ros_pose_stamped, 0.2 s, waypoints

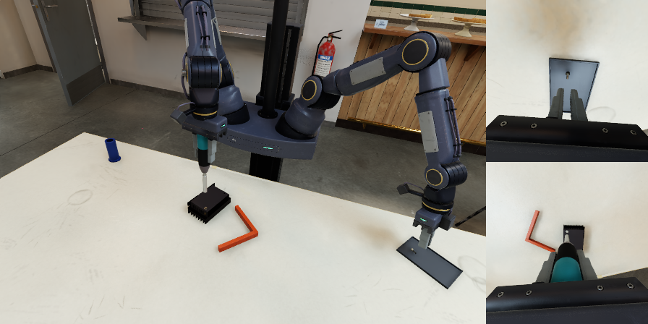R 487 -52 1010, 2 0 -100, -19 -98 0, 33. L 381 595 820, 12 17 -98, -80 59 0, 11. Base. Camera 1037 223 1420, -78 -24 -57, -33 94 6
right_pose: {position: {x: 0.4874, y: -0.0521, z: 1.0101}, orientation: {x: 0.996, y: -0.094, z: 0.011, w: 0.000}}
right_gripper: {position: 0.0333}
left_pose: {position: {x: 0.3814, y: 0.5949, z: 0.8199}, orientation: {x: -0.447, y: 0.888, z: 0.049, w: 0.093}}
left_gripper: {position: 0.0108}
base: {forward: 0.0000, left: 0.0000, turn_left: 0.000}

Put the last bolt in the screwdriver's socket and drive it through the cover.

right_pose: {position: {x: 0.4872, y: -0.0531, z: 1.0110}, orientation: {x: 0.995, y: -0.096, z: 0.013, w: -0.001}}
right_gripper: {position: 0.0002}
left_pose: {position: {x: 0.3813, y: 0.5956, z: 0.8177}, orientation: {x: -0.448, y: 0.888, z: 0.049, w: 0.094}}
base: {forward: 0.0002, left: 0.0009, turn_left: 0.000}
